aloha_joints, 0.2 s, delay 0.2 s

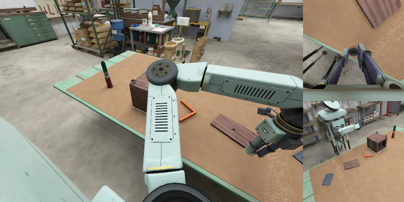R joints -37 108 75 120 68 93 -116, 577 -181 145, 1 -1 -100, 50 -87 1, 24. Torso joints 580. Base. Head 31 43. Camera 227 43 555, 63 38 -68, 52 -86 0
[-0.641, 1.878, 1.310, 2.093, 1.182, 1.627, -2.026, 0.20, 0.580, 0.000, 0.000, 0.000, 0.545, 0.749]

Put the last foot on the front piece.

[-0.920, 1.862, 1.213, 2.128, 1.134, 1.705, -1.812, 0.00, 0.579, 0.000, 0.000, 0.000, 0.545, 0.749]
